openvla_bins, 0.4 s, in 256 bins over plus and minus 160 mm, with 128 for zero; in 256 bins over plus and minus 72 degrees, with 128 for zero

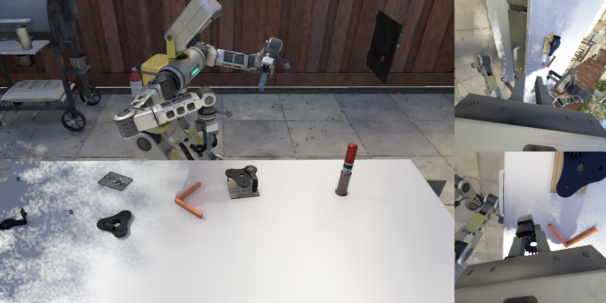R -76 -25 1392, -1 82 57, 41 52 -75, 20. L 151 -285 1586, -30 94 -14, -12 -18 -98, 21. Base. Camera 1685, 1 -82 -58

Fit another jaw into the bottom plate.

120 130 125 128 130 129 0 125 133 121 128 130 129 48 128 128 103
